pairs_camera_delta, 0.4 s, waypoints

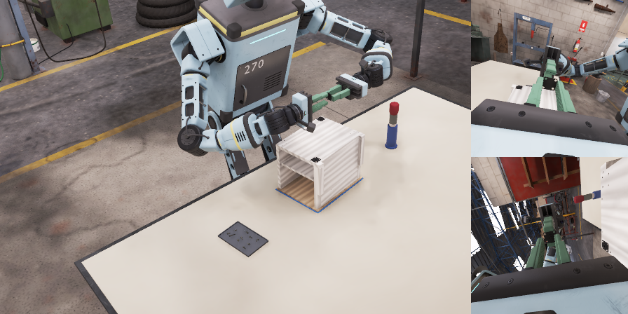R 301 -197 1857, 80 -40 44, 10 81 57, 21. L 331 -211 1875, -81 40 -43, -58 -43 69, 26. Base. Camera 1272, -10 -81 -57

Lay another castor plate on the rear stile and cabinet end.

R: position x=+11 y=-4 z=+8 | L: position x=+0 y=+0 z=+0 grip=-5 | base forward=+0 left=+1 turn_left=+0.0
